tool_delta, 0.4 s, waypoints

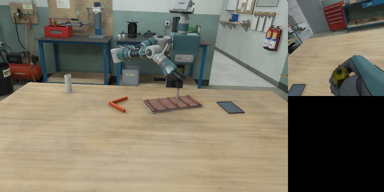R 226 345 1104, 79 61 3, 0 4 -100, 0, tips 15 40 122, 23 51 124, 6 50 123, -10 44 55, -22 42 51. Base. Camera 527, 2 38 92, 100 -4 0

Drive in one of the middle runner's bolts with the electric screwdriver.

R497500501500500500500t500530485i497485493m499486490r500499501l501499500 B500500500
